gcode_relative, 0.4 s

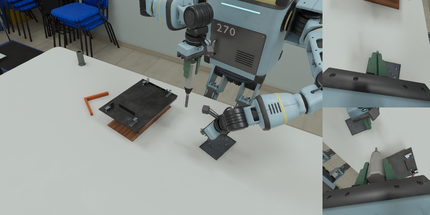R 463 2 345, 0 0 -100, 97 -24 0, 34. L 472 107 105, -17 -55 -82, -99 12 12, 2. Base. Camera 1107 371 826, -59 -46 -67, -63 77 3

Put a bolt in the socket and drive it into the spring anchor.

T1 G91 G1 X0.0 Y0.0 Z0.0 A0.0 B0.0 C0.0 S1.0
T2 G91 G1 X4.3 Y-46.7 Z38.2 A-26.8 B-1.2 C-4.0 S0.2
